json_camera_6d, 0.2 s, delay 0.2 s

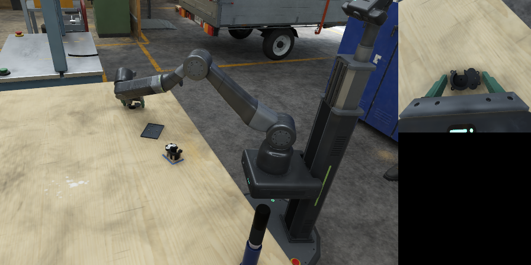R -332 -144 1494, 0 43 90, 99 10 -4, 84. Base. Camera 1488, 6 -84 -54
{"arm": {"position": [-0.332, -0.144, 1.494], "rotation": [0.108, -0.898, 0.426, 0.994, 0.100, -0.042], "gripper": 0.084}, "base": [0.000, 0.000, 0.000]}

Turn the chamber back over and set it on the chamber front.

{"arm": {"position": [-0.332, -0.143, 1.495], "rotation": [0.108, -0.898, 0.427, 0.994, 0.100, -0.042], "gripper": 0.044}, "base": [0.000, 0.000, 0.000]}
